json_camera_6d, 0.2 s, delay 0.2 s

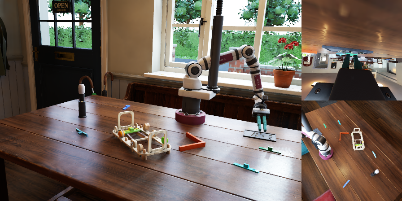R 560 143 1320, -24 63 -74, 97 9 -24, 12. Camera 471, 3 -97 -24
{"arm": {"position": [0.560, 0.143, 1.320], "rotation": [0.083, 0.769, 0.634, 0.968, 0.090, -0.236], "gripper": 0.012}}

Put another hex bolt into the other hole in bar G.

{"arm": {"position": [0.551, 0.160, 1.290], "rotation": [0.083, 0.769, 0.633, 0.967, 0.090, -0.237], "gripper": 0.012}}
